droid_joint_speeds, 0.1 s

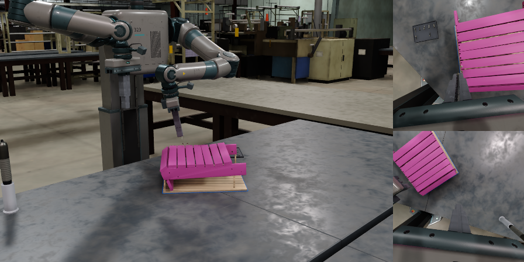R joints 116 64 -122 118 -84 77 40, 508 -382 312, 0 0 -100, 18 -98 0, 0. L joints 70 -4 -92 92 70 -103 147, 472 -103 152, 1 23 -97, 78 -61 -14, 6. Torso joints 810. Base. Camera 1765 -1172 582, -72 65 -24, 67 74 -1

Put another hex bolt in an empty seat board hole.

[0.00, 0.00, 0.00, 0.00, 0.00, 0.00, 0.00, 1.00, -0.04, -0.08, -0.08, -0.09, -0.09, 0.00, 0.02, 1.00, 0.000, 0.000, 0.000, 0.00]
